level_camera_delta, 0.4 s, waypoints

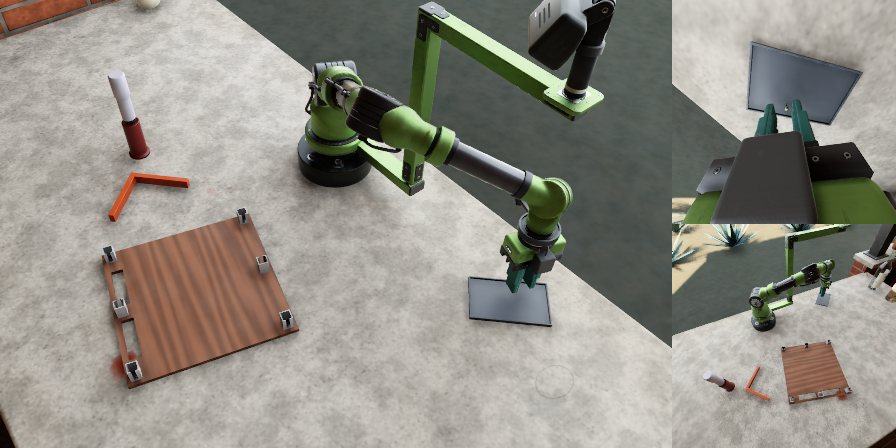R 340 933 709, 0 100 -1, -95 0 -30, 24. Camera 970, 0 74 68, 100 0 0

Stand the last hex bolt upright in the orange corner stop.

R500505500500500500497
